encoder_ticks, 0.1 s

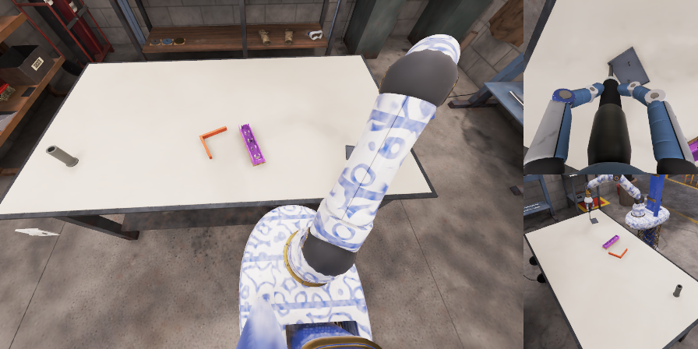R joints 25 37 -19 80 10 60 -148, 492 -342 144, 3 -8 -100, -24 97 -9, 23, tips 0 -19 146, 16 10 146, -18 8 147. Torso joints 454. Base. Camera 6 148 700, 48 -2 -88, -5 -100 0
2334,2471,1837,2962,2160,2733,359,23,0,-19,146,16,10,146,-18,8,147,454,0,0,2048

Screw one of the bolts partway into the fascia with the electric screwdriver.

2220,2415,1785,3081,2074,2621,465,8,-1,5,133,-7,-6,130,10,-10,127,454,0,0,2048
